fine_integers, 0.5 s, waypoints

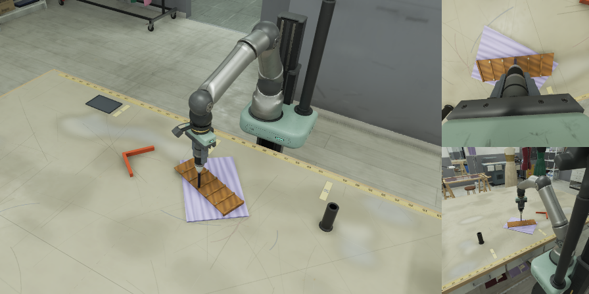R 610 -31 172, 0 0 -100, -38 -93 0, 36. Base. Camera 1444 443 1030, -69 -33 -65, -47 88 5
60987,-3060,17233,30800,-6068,-12,3619,0,0,0

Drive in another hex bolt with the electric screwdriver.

60985,-3042,16906,30799,-6075,-30,19,0,2,0
